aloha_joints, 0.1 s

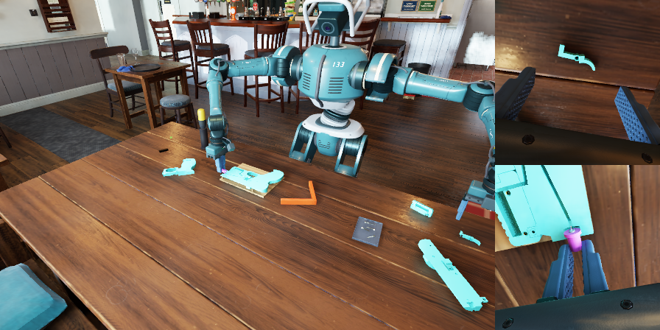R joints 94 40 -122 84 -83 61 -49, 507 -252 806, -1 1 -100, 100 1 -1, 11. L joints 60 88 -79 73 -86 72 -21, 350 634 838, 0 0 -100, 9 100 0, 89. Torso joints 374. Base. Camera 1281 476 1443, -69 -52 -51, -59 81 -3
[1.054, 1.530, -1.372, 1.271, -1.493, 1.263, -0.359, 0.81, 1.640, 0.699, -2.125, 1.473, -1.442, 1.067, -0.853, 0.10, 0.374, 0.000, 0.000, 0.000]

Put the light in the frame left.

[1.054, 1.530, -1.372, 1.271, -1.493, 1.263, -0.359, 0.81, 1.636, 0.696, -2.126, 1.472, -1.445, 1.064, -0.850, 0.00, 0.374, 0.000, 0.000, 0.000]
